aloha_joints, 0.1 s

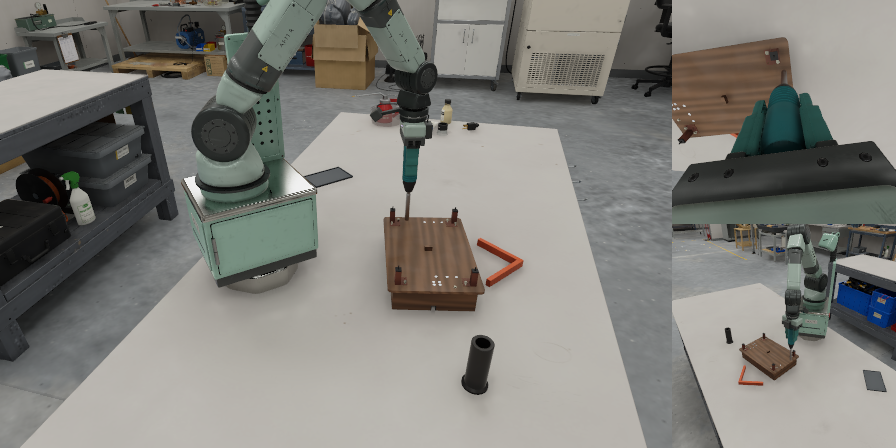R joints -63 31 23 114 -20 39 38, 69 398 219, 1 0 -100, -88 47 -1, 36. Camera 920 -245 697, -76 39 -52, 46 89 -2
[-1.098, 0.547, 0.403, 1.991, -0.355, 0.675, 0.656, 0.39]

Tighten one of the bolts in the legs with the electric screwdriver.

[-1.134, 0.550, 0.362, 1.997, -0.339, 0.659, 0.644, 0.00]
